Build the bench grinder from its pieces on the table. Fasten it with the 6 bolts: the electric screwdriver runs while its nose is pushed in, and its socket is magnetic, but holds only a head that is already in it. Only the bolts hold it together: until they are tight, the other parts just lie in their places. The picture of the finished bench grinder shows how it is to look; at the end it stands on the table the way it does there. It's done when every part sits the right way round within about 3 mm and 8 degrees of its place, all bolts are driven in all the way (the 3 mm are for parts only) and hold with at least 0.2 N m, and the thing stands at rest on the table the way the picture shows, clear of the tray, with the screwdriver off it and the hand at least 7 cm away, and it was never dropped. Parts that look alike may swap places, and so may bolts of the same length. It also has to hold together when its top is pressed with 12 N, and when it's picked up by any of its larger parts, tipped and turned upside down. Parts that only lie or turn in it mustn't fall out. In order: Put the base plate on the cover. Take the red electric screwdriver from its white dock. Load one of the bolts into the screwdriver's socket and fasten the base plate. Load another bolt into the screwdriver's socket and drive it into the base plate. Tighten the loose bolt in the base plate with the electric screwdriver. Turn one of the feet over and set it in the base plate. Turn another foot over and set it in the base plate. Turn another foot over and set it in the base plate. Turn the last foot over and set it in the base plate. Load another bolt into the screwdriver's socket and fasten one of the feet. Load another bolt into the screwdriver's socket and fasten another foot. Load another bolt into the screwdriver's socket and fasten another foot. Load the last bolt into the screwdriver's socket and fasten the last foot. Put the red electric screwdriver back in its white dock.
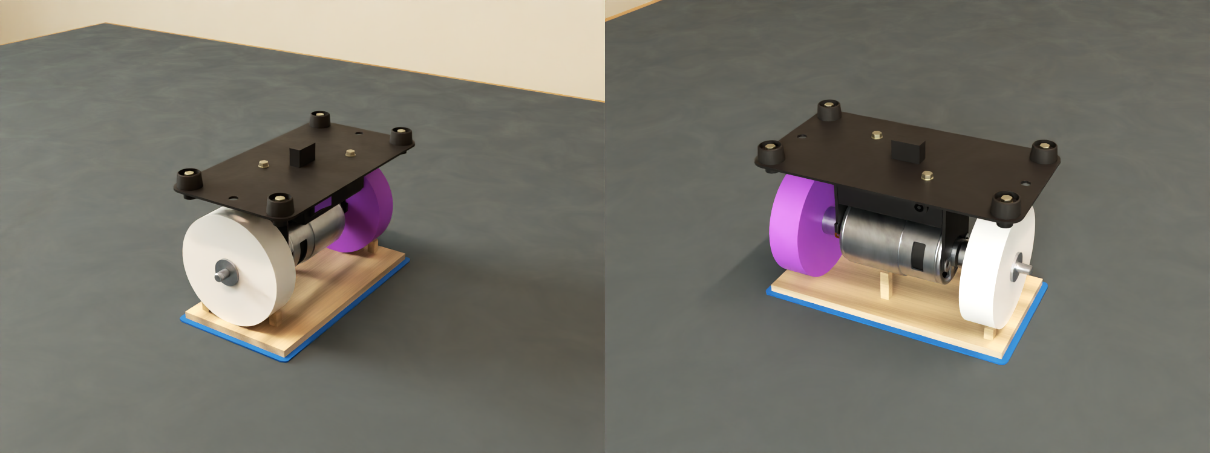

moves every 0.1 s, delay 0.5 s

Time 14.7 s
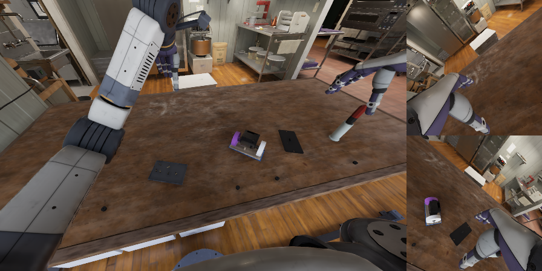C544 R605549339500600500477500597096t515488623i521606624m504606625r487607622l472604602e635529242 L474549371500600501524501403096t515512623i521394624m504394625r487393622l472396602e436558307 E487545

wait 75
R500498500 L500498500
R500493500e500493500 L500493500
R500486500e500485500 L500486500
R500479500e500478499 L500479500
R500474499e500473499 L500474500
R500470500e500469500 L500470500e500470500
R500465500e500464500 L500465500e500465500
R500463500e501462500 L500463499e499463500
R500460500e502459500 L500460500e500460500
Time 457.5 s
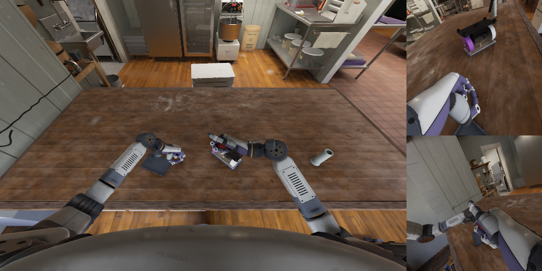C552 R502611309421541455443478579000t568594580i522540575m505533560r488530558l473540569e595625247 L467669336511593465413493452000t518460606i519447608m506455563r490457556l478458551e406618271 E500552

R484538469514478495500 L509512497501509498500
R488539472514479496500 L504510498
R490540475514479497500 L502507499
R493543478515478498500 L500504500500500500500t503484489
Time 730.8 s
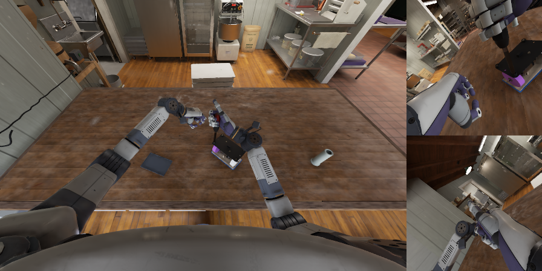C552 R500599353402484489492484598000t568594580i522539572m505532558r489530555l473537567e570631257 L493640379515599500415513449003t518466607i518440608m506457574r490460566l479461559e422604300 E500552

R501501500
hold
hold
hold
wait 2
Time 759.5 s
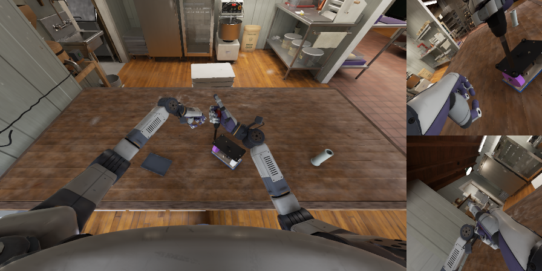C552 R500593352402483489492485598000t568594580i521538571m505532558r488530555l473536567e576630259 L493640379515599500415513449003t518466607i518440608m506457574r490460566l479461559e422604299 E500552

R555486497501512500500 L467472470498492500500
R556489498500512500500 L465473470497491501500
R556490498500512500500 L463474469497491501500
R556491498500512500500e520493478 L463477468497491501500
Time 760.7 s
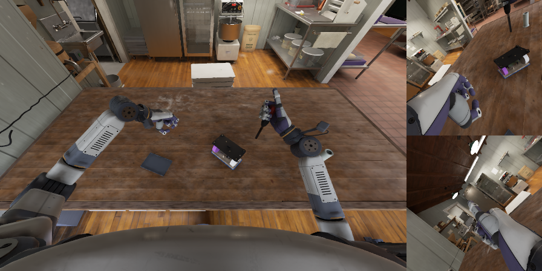C552 R555583352406483529532484594000t568594580i522538571m505532558r488530555l473536567e597624238 L459617349514599498434508426003t518466607i518440608m506457574r490460566l479461559e385599275 E500552

R554503498500511500500 L461500466497491500500
R544503499500510500500 L470502473497493500500e474441461
R535503499500507500500e503498497 L478502481498495500500e479430475
R530503500500506500500 L485502485498497500500e485412490
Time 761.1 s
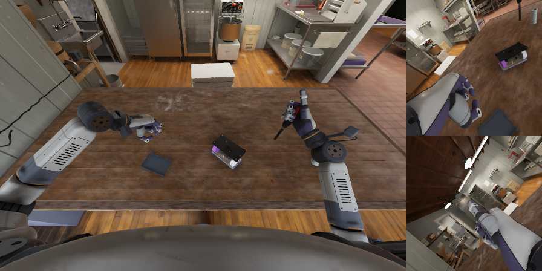C552 R575582351411483542544484588000t568594580i522538571m505532558r488530555l473536567e599623233 L446613337514599496443505418003t518466607i518440608m506457574r490460566l479461559e374593263 E500552

R533504500500507500500e503499500 L485502486498497500500
R541504499500509499500 L484502486499496500500e502413501
R550507497500510499500 L486504488499496500500
R555507497500511499500 L492500493
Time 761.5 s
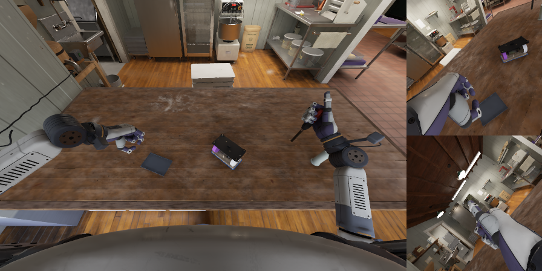C552 R596583351418482554556483581000t568594580i522538571m505532558r488530555l473536567e599623231 L431614324515599494453502412003t518466607i518440608m506457574r490460566l479461559e360568243 E500552

R554510496500511500500e503502505
R553510496500512500500
R554510496500512500500
R552509496500511500500
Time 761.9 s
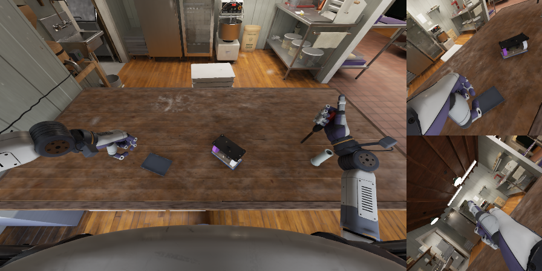C552 R611586351424483562565483574000t568594580i522538571m505532558r488530555l473536567e599623231 L426615319515599493457501410003t518466607i518440608m506457574r490460566l479461559e359536242 E500552

R547510496499510500500
R535508497499507499500
R523506499499505499500
R511503500
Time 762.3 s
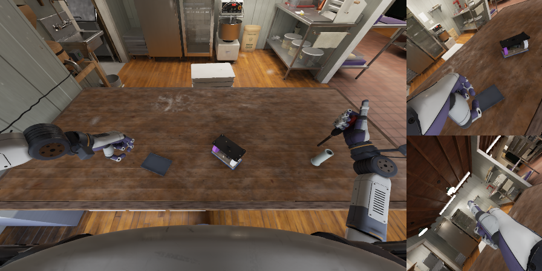C552 R630589350433482572574483565000t568594580i522538571m505532558r488530555l473536567e600622233 L425614318515599493457500410003t518466607i518440608m506457574r490460566l479461559e360533241 E500552

R503501500500501500500 L499500500
hold
hold
hold
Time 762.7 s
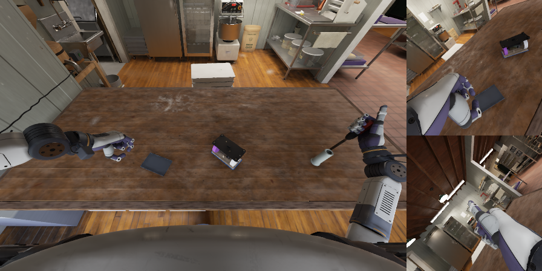C552 R648593349442483579581483556000t568594580i522538571m505532558r488530555l473536567e601622238 L425614318515599493457500410003t518466607i518440608m506457574r490460566l479461559e360534241 E500552

hold
R500502500499500499500
R499505500
R499512500498500498500
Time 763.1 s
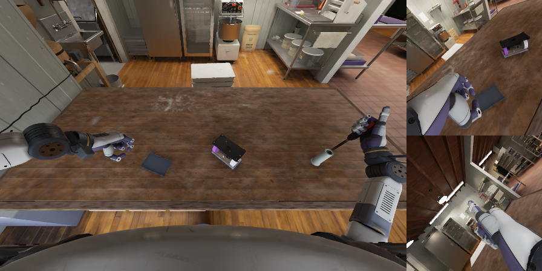C552 R649593349442482580582483555000t568594580i522538571m505532558r488530555l473536567e601622239 L425614318515599493457500410003t518466607i518440608m506457574r490460566l479461559e360533241 E500552

R499519500
R500526500e493504503
R500531500
R500534500499500499500
R500534500
R499534500
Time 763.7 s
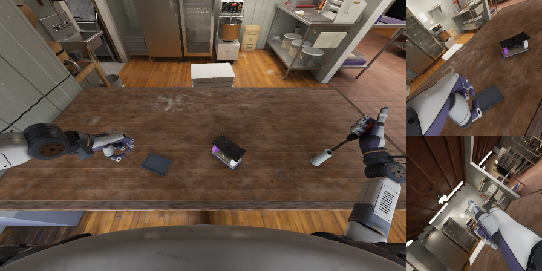C552 R648595349442484580581483555000t568594580i522538571m505532558r488530555l473536567e601622239 L425614318515599493457500410003t518466607i518440608m506457574r490460566l479461559e360533241 E500552

R498531500
R499525500
R500517500
R500508500
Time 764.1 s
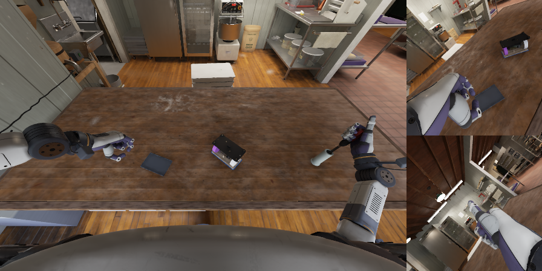C552 R648608349442485580581482556000t568594580i522538571m505532558r488530555l473536567e596625242 L425614318515599493457500410003t518466607i518440608m506457574r490460566l479461559e360533241 E500552

R500503500
hold
hold
hold
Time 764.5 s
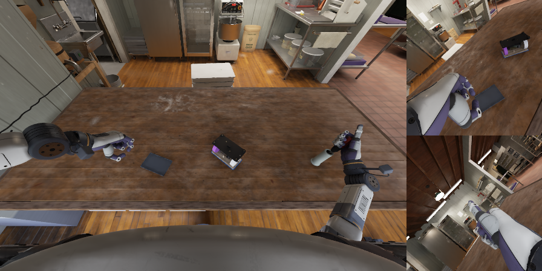C552 R648619349442485580581482555000t568594580i522538571m505532558r488530555l473536567e594625246 L425614318515599493457500410003t518466607i518440608m506457574r490460566l479461559e360533241 E500552

R500500500
R500502500
R500504500
R500504500
R500505500
R500499500
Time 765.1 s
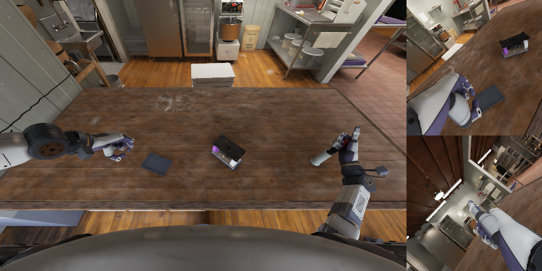C552 R648621349442485580581482556000t568594580i522538571m505532558r488530555l473536567e594625246 L425614318515599493457500410003t518466607i518440608m506457574r490460566l479461559e360533241 E500552

R500499500
hold
R500500500
hold
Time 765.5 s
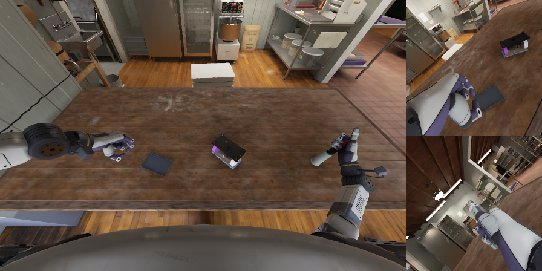C552 R648622349442485580581482555000t568594580i522538571m505532558r488530555l473536567e594625247 L425614318515599493457500410003t518466607i518440608m506457574r490460566l479461559e360533241 E500552

hold
hold
R500500501
R500501502
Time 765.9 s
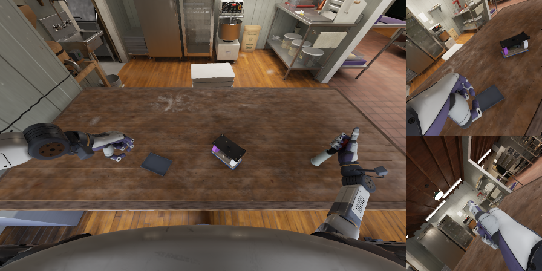C552 R648622349442486580581482556000t568594580i522538571m505532558r488530555l473536567e593625247 L425614318515599493457500410003t518466607i518440608m506457574r490460566l479461559e360533241 E500552

R499501502500500500500
R498501500
R498501499
R498501498
R500501497
